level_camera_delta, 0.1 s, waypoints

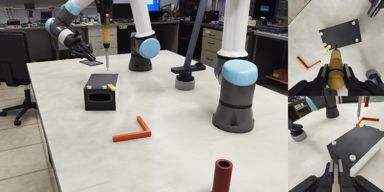R -255 306 1292, 75 47 -47, -60 16 -79, 7. L -150 105 1105, 0 100 1, 25 -1 97, 30. Camera 471, 0 36 93, 100 -1 0

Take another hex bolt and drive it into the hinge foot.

R480490600530529503501 L520530445499499500471
